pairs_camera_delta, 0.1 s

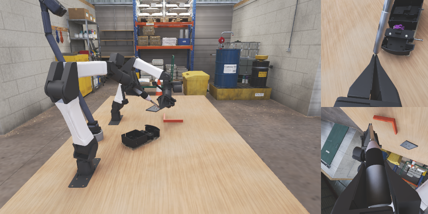R -106 -73 1053, 59 27 76, -76 49 42, 36. L 1 3 1149, -7 81 -58, -73 35 59, 2. Camera 498, -1 -96 -30

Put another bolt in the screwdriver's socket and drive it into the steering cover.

R: position x=+0 y=-1 z=+0 rotation rx=+3.1 ry=+2.4 rz=+3.0 grip=-10 | L: position x=+0 y=+0 z=+0 grip=-2
